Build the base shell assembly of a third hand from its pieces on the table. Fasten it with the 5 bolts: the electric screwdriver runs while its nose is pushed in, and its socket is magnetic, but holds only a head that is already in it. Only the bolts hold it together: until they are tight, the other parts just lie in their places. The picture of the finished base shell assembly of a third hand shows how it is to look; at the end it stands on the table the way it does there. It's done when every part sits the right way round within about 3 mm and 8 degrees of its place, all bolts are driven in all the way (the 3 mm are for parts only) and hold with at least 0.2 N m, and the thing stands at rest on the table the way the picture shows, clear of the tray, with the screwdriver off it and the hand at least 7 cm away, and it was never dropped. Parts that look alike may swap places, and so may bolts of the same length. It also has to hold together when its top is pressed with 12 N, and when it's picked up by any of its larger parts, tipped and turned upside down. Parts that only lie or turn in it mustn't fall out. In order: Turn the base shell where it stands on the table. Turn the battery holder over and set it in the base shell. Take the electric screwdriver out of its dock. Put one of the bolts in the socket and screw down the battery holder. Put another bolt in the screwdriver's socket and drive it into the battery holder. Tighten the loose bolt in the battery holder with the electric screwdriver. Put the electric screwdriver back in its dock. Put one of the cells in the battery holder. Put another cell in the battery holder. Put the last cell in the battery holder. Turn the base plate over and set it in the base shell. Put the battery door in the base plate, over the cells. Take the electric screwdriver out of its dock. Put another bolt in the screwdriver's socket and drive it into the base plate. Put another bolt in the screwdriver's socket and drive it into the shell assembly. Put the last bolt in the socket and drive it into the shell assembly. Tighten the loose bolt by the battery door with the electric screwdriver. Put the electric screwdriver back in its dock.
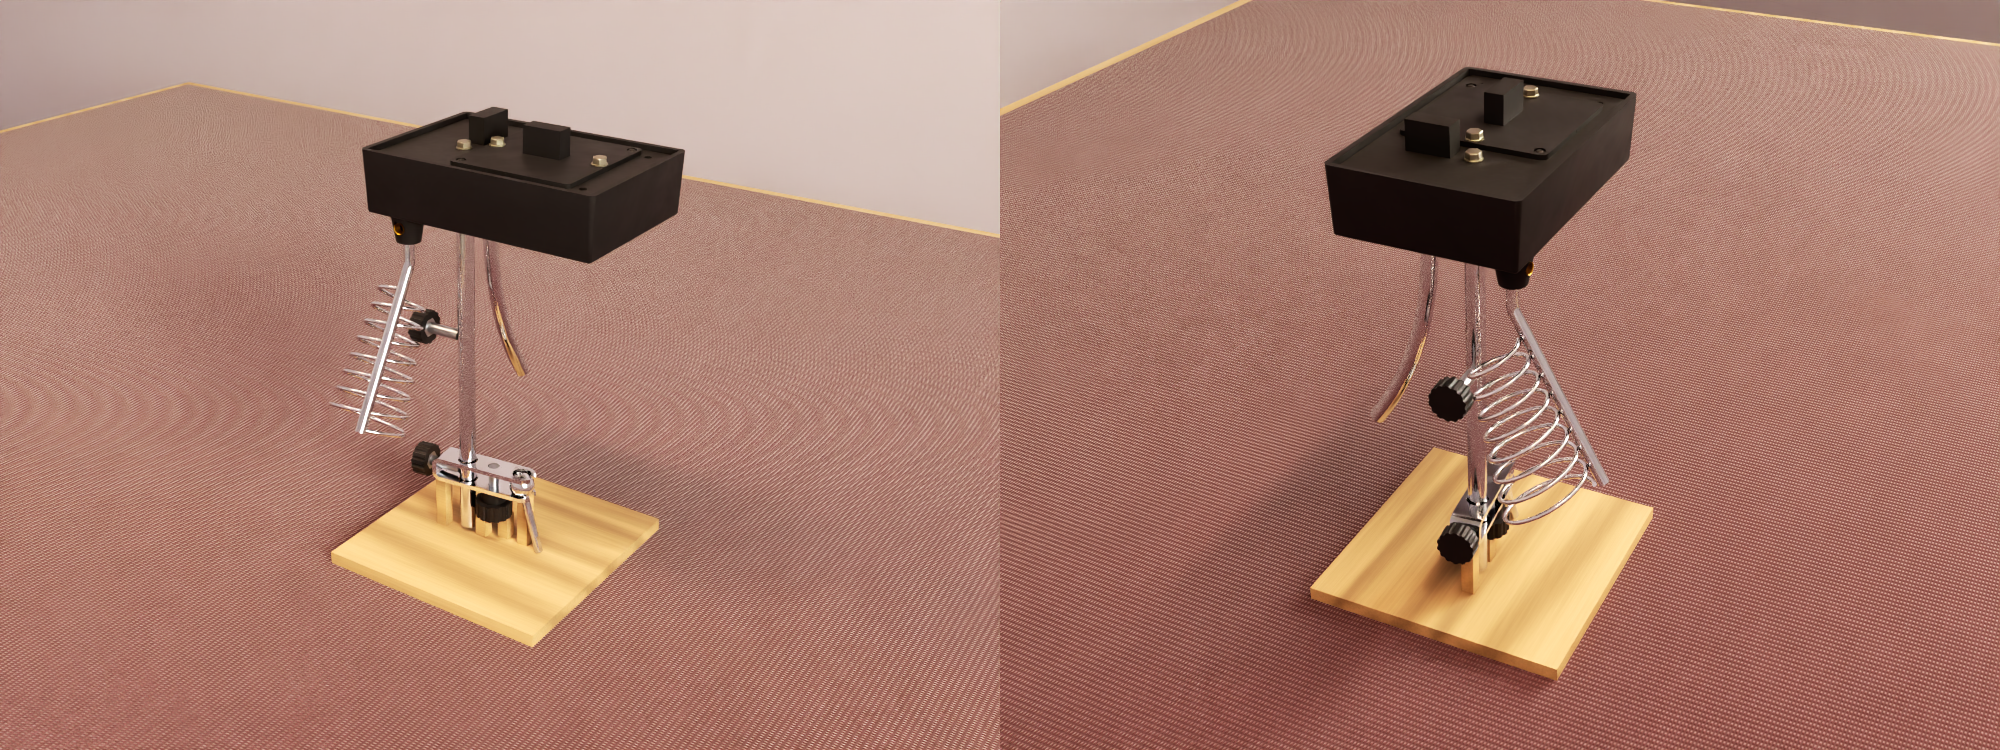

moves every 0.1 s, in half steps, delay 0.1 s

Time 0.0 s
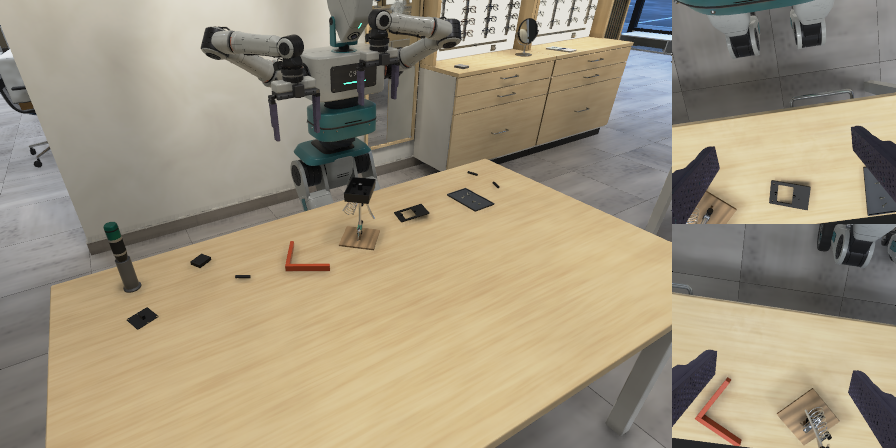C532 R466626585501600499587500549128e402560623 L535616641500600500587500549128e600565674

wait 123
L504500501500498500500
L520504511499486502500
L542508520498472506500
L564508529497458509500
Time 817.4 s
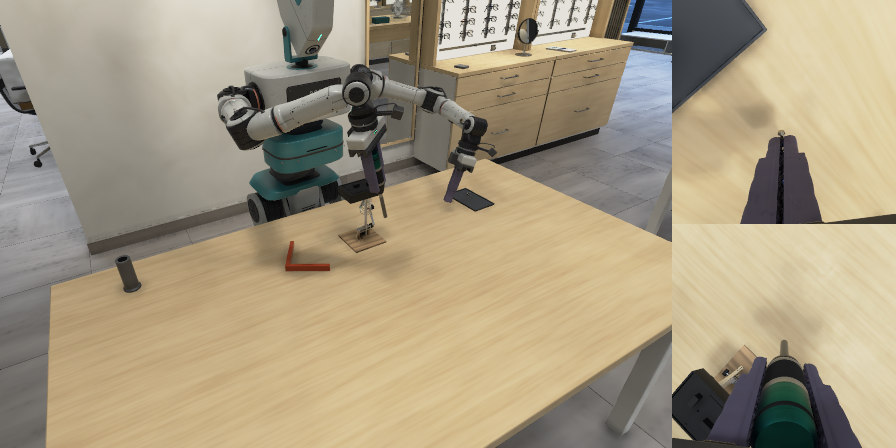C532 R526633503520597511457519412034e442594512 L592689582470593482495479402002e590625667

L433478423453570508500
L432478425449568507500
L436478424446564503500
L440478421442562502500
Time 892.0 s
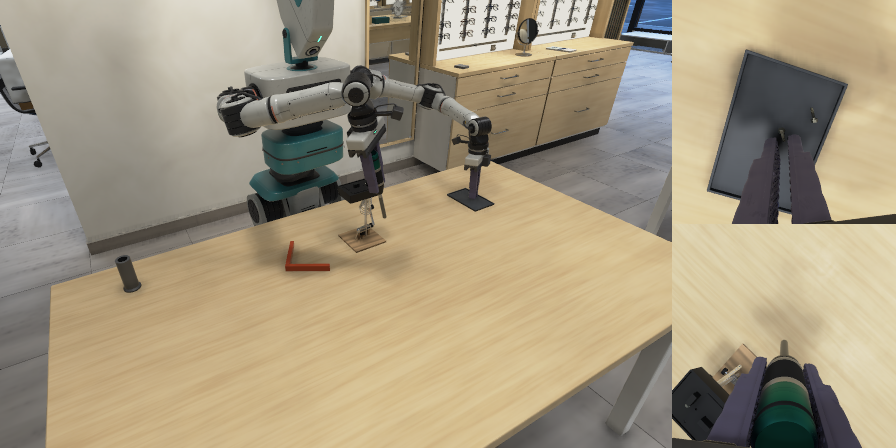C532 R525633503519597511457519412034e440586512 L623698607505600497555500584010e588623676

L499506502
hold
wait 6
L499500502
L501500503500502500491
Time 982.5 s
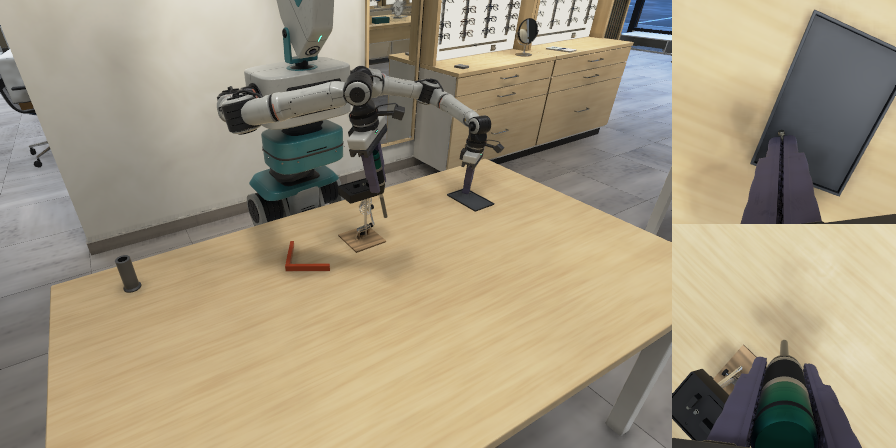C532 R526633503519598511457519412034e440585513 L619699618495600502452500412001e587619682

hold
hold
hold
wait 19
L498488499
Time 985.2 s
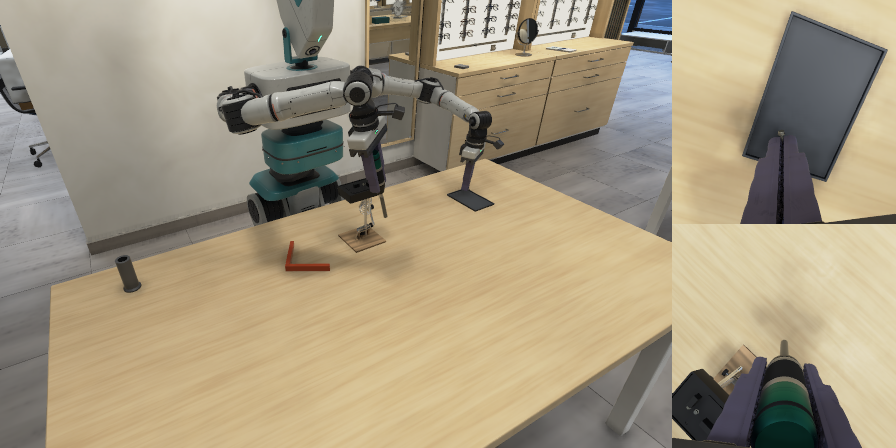C532 R526633503519598511457519412034e440585513 L615694613490600500443494418002e587619681

L437478416480544523500
L431478408475546523500
L428478405472548522500
L428480407468546521500
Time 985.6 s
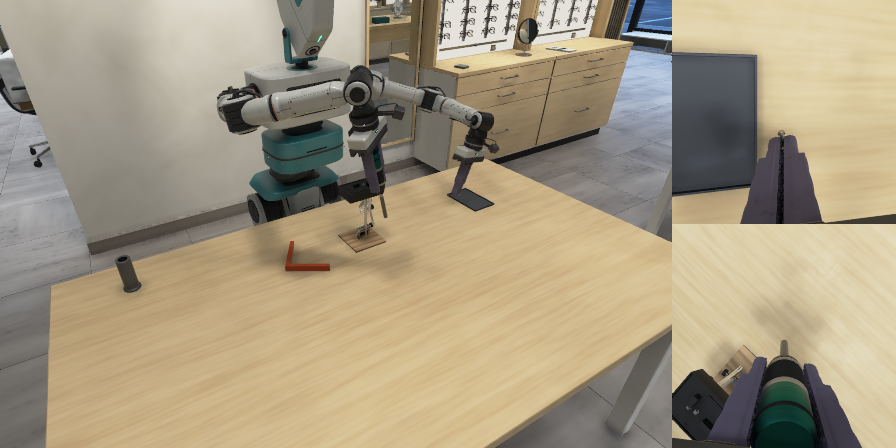C532 R526633503519598511457519412034e440585513 L599689594471595489422470446002e588627670

L424482410467544518500e493540449
L426482410465544518500
L430478412463542515500
L435476411460540514500
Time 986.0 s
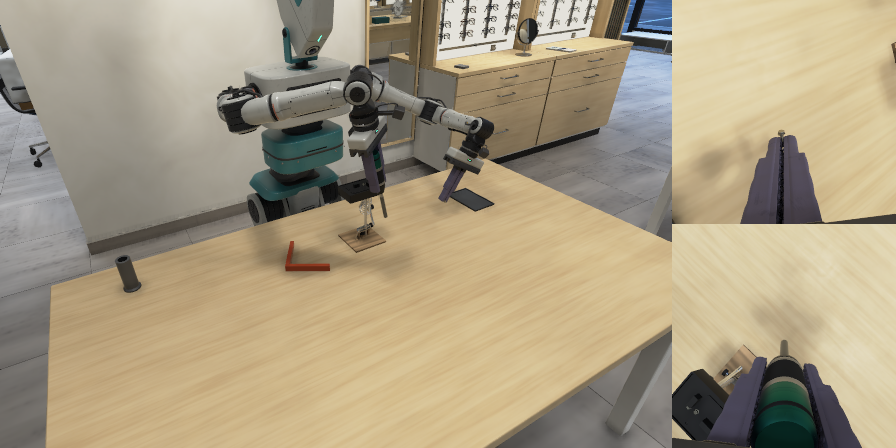C532 R526633503519598511457519412034e440585513 L585685576455587479415451480002e587633661

L434480413458540513500
L429480414456538513500
L424476416455534510500
L426472417453532510500
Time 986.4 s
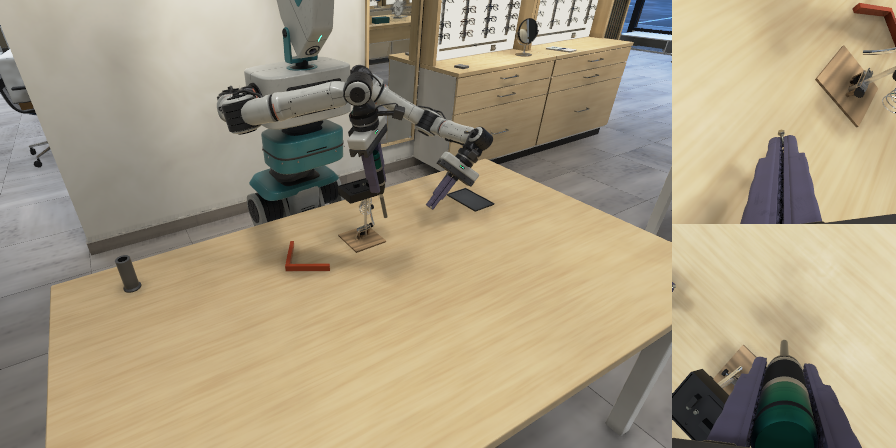C532 R526633503519598511457519412034e440585513 L570680557439573469421443523002e584640649

L428472411451532509500
L430474412449530507500
L431474416448526506500
L433474417448522506500
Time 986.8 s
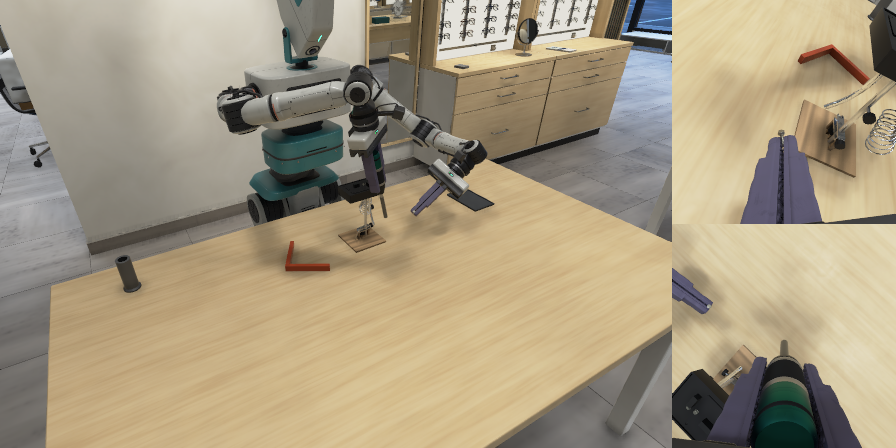C532 R526633503519598511457519412034e440585513 L552673536425553460436457564002e577646633

L436472412446520505500
L438476412444518503500
L438478419447516501500
L450482435455510502500
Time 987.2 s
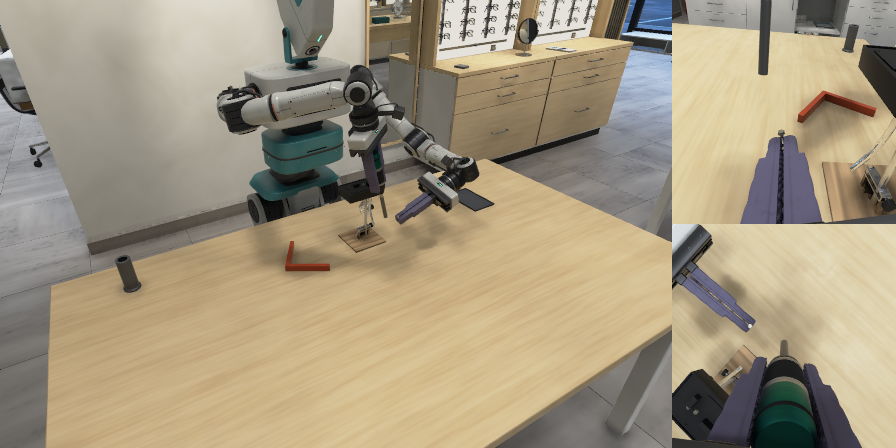C532 R526633503519598511457519412034e440585513 L539668519418535455447483583002e570649622

L464486455468506502500
L481492475481502500500
hold
L500500500
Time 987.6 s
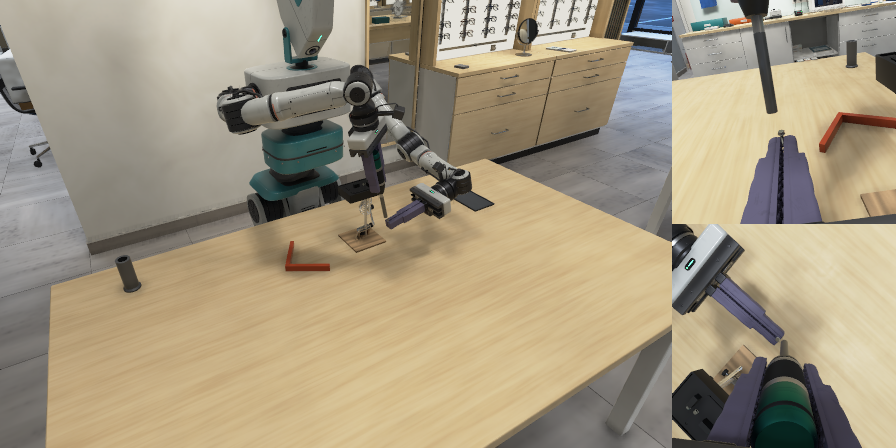C532 R526633503519598511457519412034e440585513 L533666511416524452451500587002e563649613

hold
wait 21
R499498502
R498498508
R494498511
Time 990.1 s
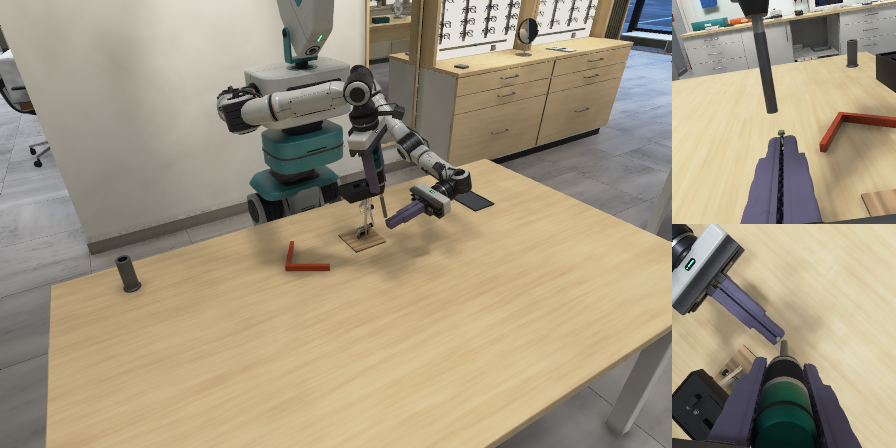C532 R526633504519598511457519412034e440585513 L533666511416525452451500587002e563649613

hold
R499496502
hold
hold
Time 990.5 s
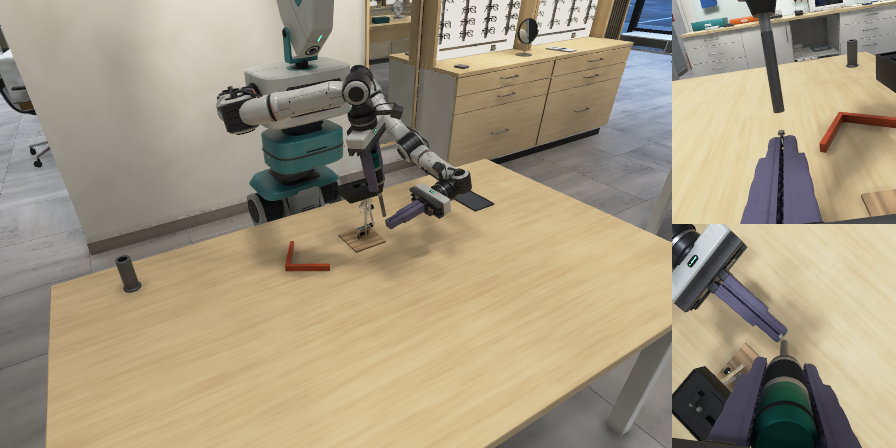C532 R525633505519597511457519412034e439585512 L533666511416525452451500587002e563649613

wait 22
R500500500
R504504501499498497500
R506508502
R508508502
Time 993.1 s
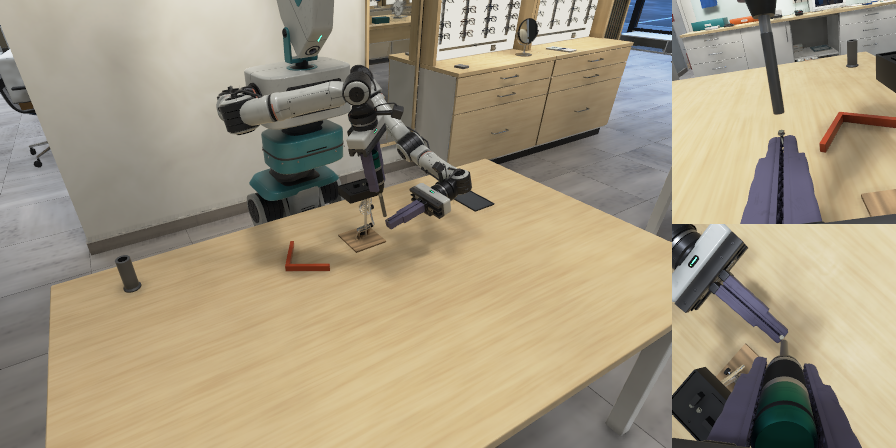C532 R526634505520597511457519412034e439585512 L533666511416525452451500587002e563649613

R505508504
R503508503
R501508503
R500506500
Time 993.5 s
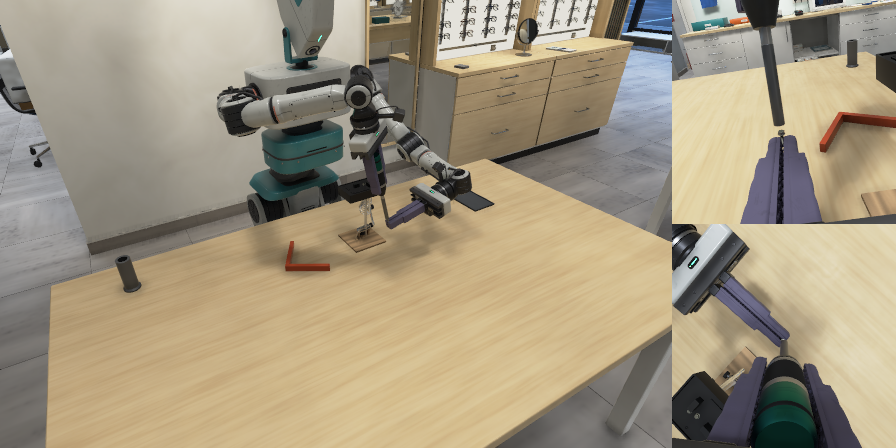C532 R527636506520597511458519411034e440586512 L533666511416525452451500587002e563649613

R500504500
R502502501
R503502503
R503502503
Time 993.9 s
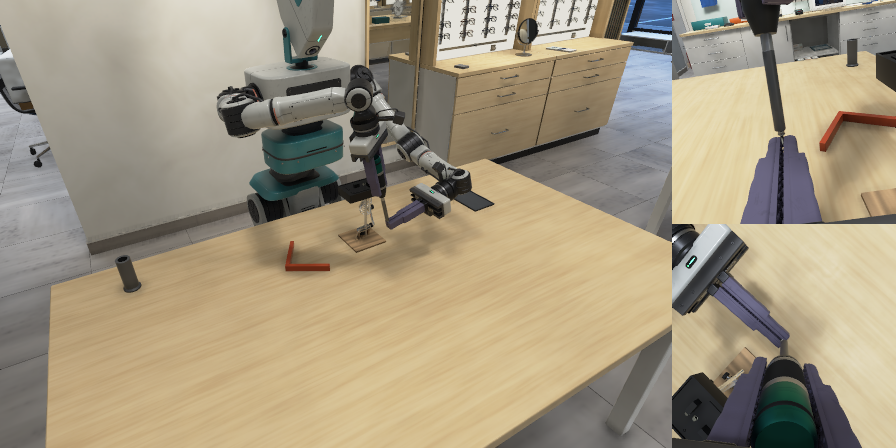C532 R527637506520597511458519411034e440587512 L533666511416525452451500587002e563649613

R507500504497500503500 L498496499
R511496506494500511500
R516494508491500516500
R520494511488500517500
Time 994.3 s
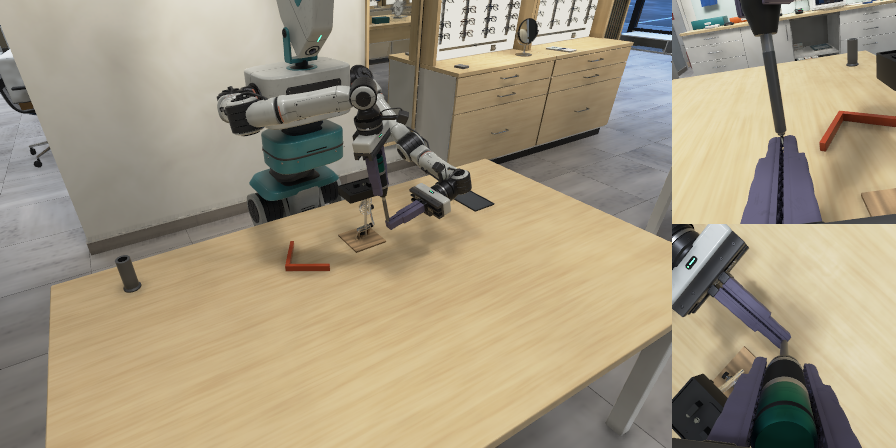C532 R529637507514599509457514411034e447584515 L533666511416525452451500587002e563649613

R518496510488502517500
R516498509488502517500
R512500508492508512500
R507500504496522505500
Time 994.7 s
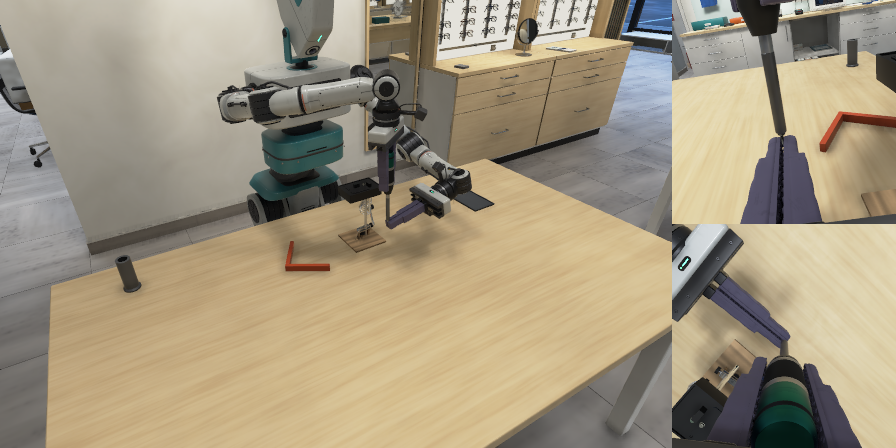C532 R532636509501600501455501411034e457581521 L533666511416525452451500587002e563649613

R502500501500534500500
R500500500500538500500
R500500500500538500500
R500500500500538500500
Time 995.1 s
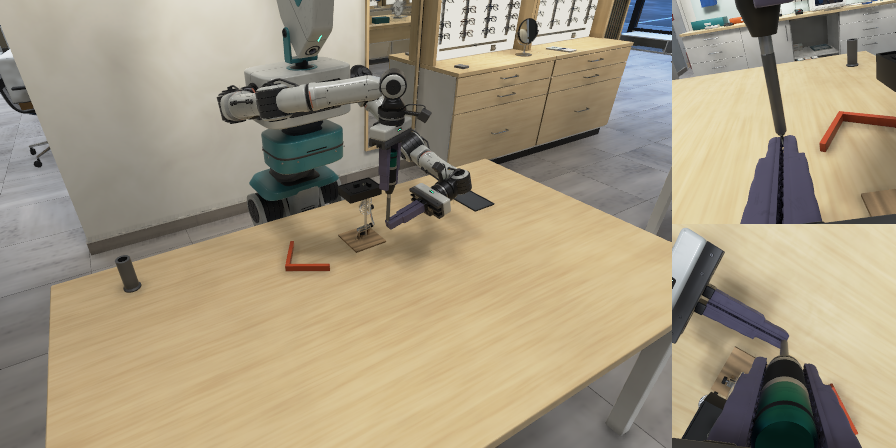C532 R533636509498600499436499423034e460581523 L533666511416525452451500587002e563649613

R500500500500538500500
R500500500498538499500
R502498501498538499500
R500498500500538500500
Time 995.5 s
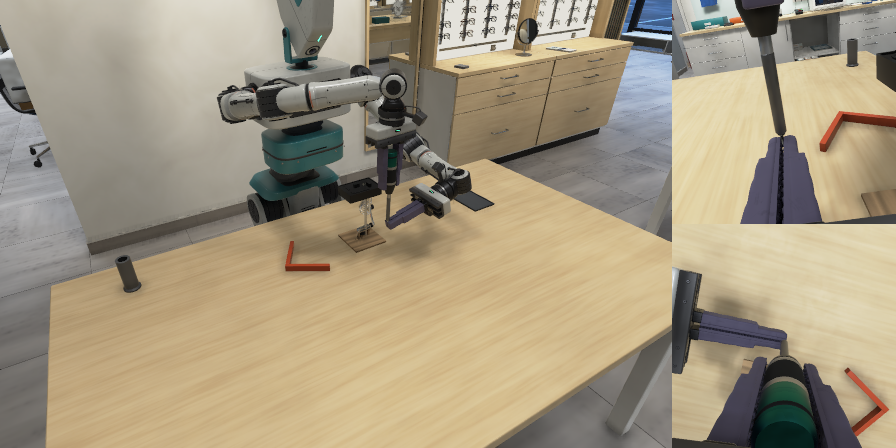C532 R532636509499600500417499445034e459580523 L533666511416525452451500587002e563649613

R500500500500538500500
R500500500500536500500
R500498500500536500500
R500498500498538499500
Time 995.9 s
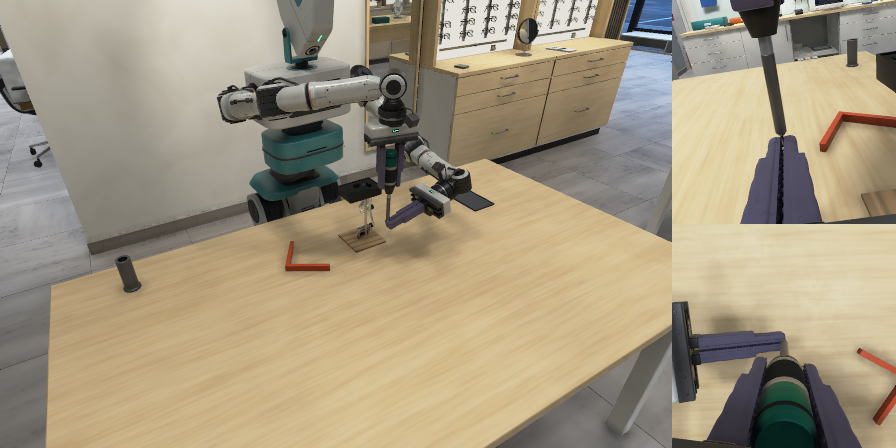C532 R532636509499600501404499471034e460580523 L533666511416525452451500587002e563649613

R500498500498538499500
R500498500500538500500
R500498500500538500500
R500498500499538502500
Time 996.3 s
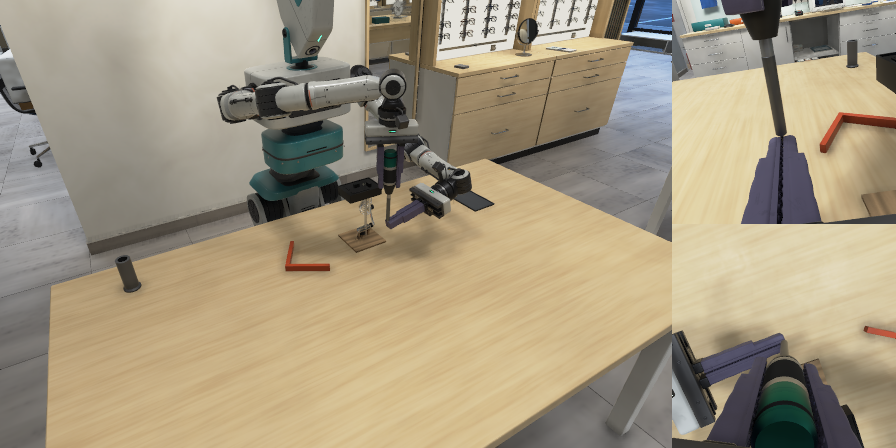C532 R532636510499600501400499500034e459580523 L533666511416525452451500587001e563649613

R498498499499538502500e499490504
R498498499498538499500
R498498499497530501500
R498500499499514502500
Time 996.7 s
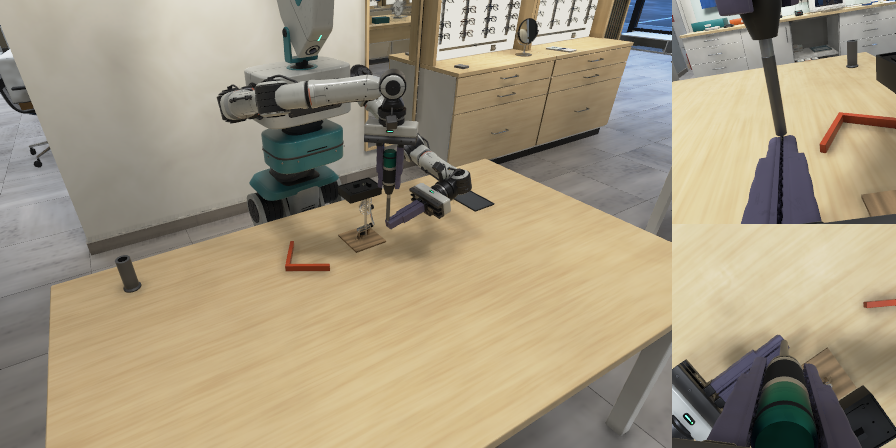C532 R531636510500600501404500530034e459578523 L533666511416524452451500587001e563649613

hold
hold
hold
hold
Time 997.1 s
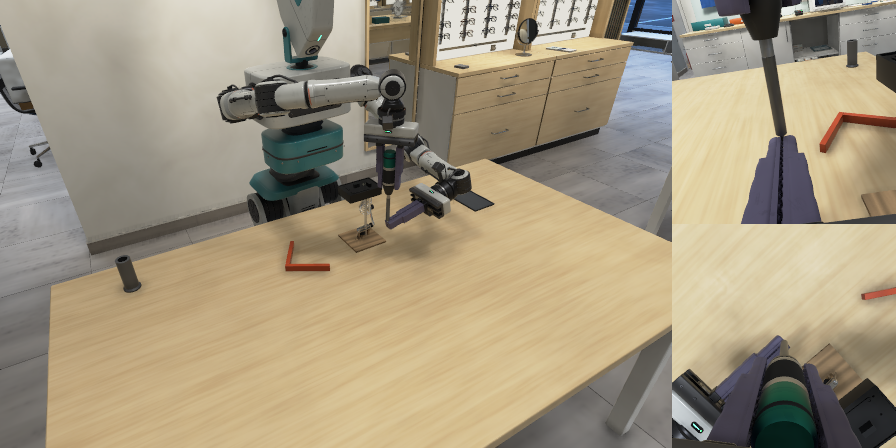C532 R531637510500600501407500536034e459579523 L532666511416525452451500587001e563649613

hold
hold
hold
L502500501500500500514
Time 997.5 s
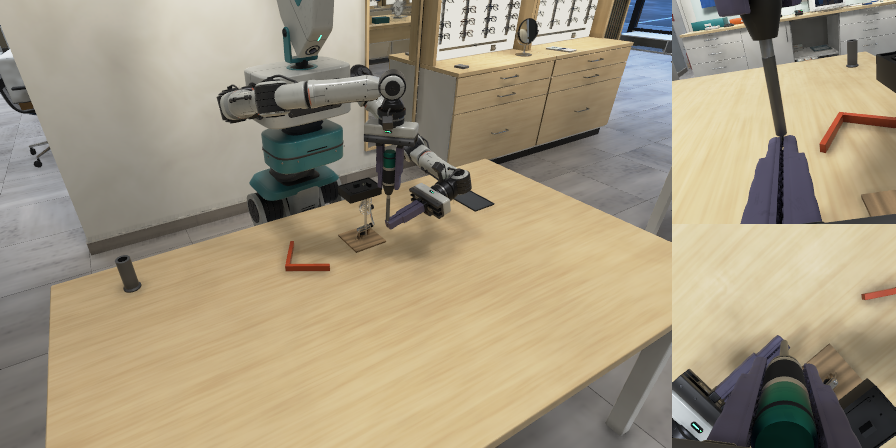C532 R531637510500600501406500535034e459579523 L532666511416525452451500587002e563649613

L502500501500500500506
hold
R498498499
hold
hold
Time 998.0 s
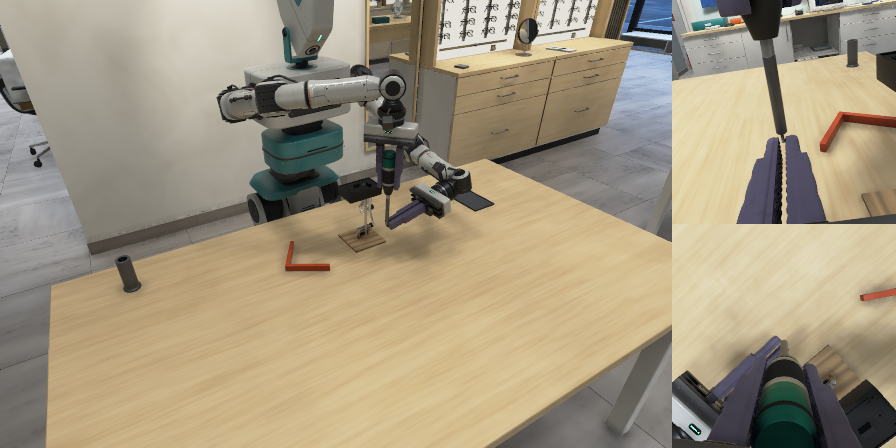C532 R531637510499600500406499535034e459579523 L533666511416525452451500587005e563649613

hold
R502494501
R502490501
R502486501
R500484500
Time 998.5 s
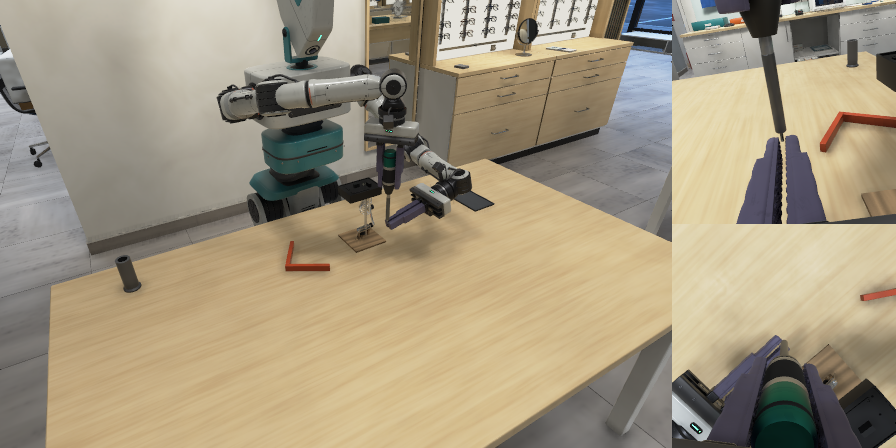C532 R531636510499600500406499535034e459578524 L533666511416525452451500587005e563649613

R499482502
R499482502
R499484502
R500490500
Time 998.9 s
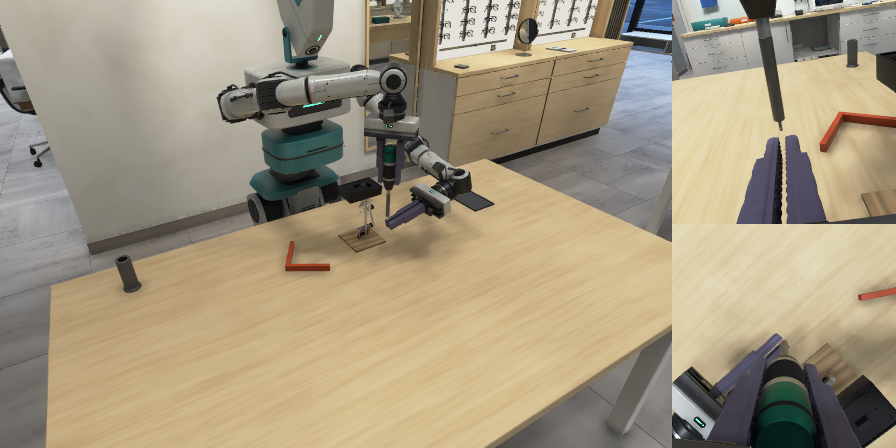C532 R531633510499600500406499535034e460577524 L533666511416525452451500587005e563649613

R500494500
hold
hold
hold
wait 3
